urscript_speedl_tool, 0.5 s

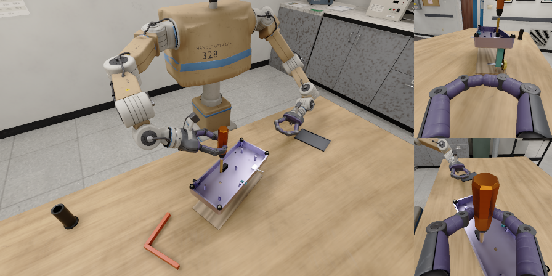R 37 452 469, 85 42 30, 33 1 -94, 22, tips 0 -19 145, 0 19 146. L 318 598 680, -66 13 -74, -75 -7 65, 0, tips 0 6 130, 0 -5 130. Base. Camera 717, -1 68 74, 100 2 0

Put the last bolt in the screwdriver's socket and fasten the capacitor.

speedl(in_tool([-0.002, -0.001, 0.001, 0.00, 0.00, 0.00]), a=5) # right
rq_move(241) # right
set_thumb([0.000, 0.000, 0.000]) # right
set_index([0.000, 0.000, 0.000]) # right
speedl(in_tool([0.000, 0.000, 0.000, 0.00, 0.00, 0.00]), a=5) # left
rq_move(255) # left
set_thumb([0.000, 0.000, 0.000]) # left
set_index([0.000, 0.000, 0.000]) # left
set_base([0.000, 0.000, 0.000])
